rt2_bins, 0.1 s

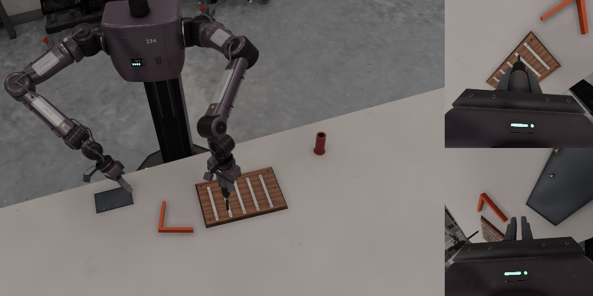R 492 -109 831, 30 50 -81, -63 -54 -56, 9. L 606 272 960, 1 -1 -100, -64 -76 0, 31. Base. Camera 1642 324 2324, -66 -3 -75, 3 100 -7

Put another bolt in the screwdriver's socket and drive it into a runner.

0 130 123 127 126 145 105 233 129 130 125 128 128 128 255 128 128 128
